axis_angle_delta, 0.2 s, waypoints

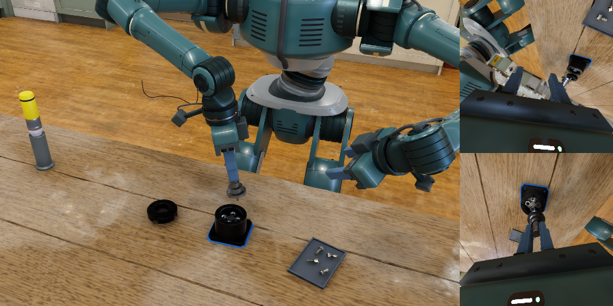R 456 -1 151, 0 19 -98, -90 -43 -8, 14. L 407 207 198, -51 -62 -60, 86 -36 -36, 52. Base. Camera 1140 262 676, -78 -31 -55, -37 93 1

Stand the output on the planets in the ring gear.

right position: 0.6 0.1 -0.8; rotation: -0.48 0.10 -0.87 10.0; gripper: 0.0
left position: 0.0 0.0 0.0; rotation: -0.53 0.69 0.50 0.1
base: 0.0 0.0 0.0
